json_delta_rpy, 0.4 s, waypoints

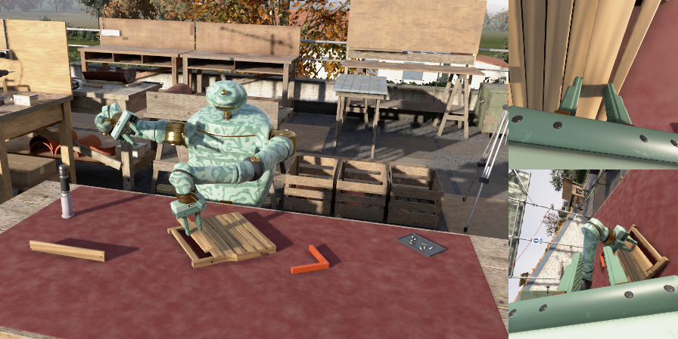R 532 -235 344, 60 77 -23, 25 -46 -85, 32. L 640 23 66, -12 13 -98, 66 -73 -18, 34. Base. Camera 2066 560 826, -92 -21 -33, -23 97 3

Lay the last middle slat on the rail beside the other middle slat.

{"right": {"position": {"x": -0.1, "y": 0.2, "z": 0.0}, "rotation": {"roll": 0.2, "pitch": -0.1, "yaw": 0.2}}, "left": {"position": {"x": 2.8, "y": 0.5, "z": -20.7}, "rotation": {"roll": 0.9, "pitch": 0.3, "yaw": -1.2}, "grip": 0.00}}
